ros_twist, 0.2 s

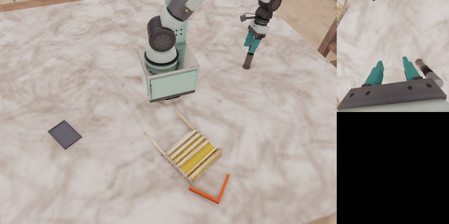R 45 415 244, 10 -22 -97, -98 13 -14, 53. Camera 901 -280 1010, -59 19 -78, 30 95 0

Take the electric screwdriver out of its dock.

twist: {linear: {x: -0.126, y: 0.131, z: 0.014}, angular: {x: 0.29, y: 0.08, z: -0.25}}
gripper: {position: 0.057}
